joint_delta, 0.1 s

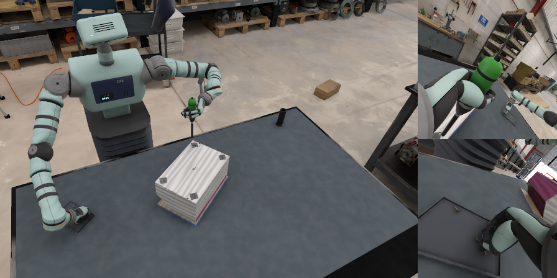R joints 57 37 -46 37 135 -116 -67, 494 -281 0, -19 -9 -98, -38 92 0, 0, tips 15 34 90, 16 45 91, 6 37 56. L joints -4 75 18 126 143 -44 47, 393 241 363, -9 -97 -21, -100 8 5, 0, tips 13 -35 102, 17 -40 104, 4 -37 101. Torso joints 247. Base. Camera 1314 -112 1151, -64 34 -69, 42 90 5

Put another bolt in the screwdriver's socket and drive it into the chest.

R499509501517507496515500t500502500i500498499m500500500 L531483469514478505469500t507482492i498521487m500501499 B500500500
